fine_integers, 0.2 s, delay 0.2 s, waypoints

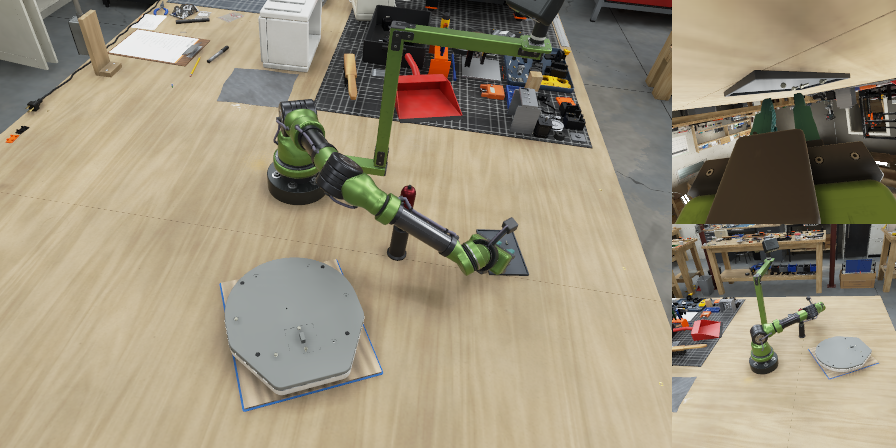R 165 540 36, -69 50 -52, -58 -81 0, 26. Camera 1027 251 896, -71 -10 -70, -18 98 5
16524,53995,3600,-23854,7666,13303,2554

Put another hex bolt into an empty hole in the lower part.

16605,53934,3625,-23356,7513,13958,2554
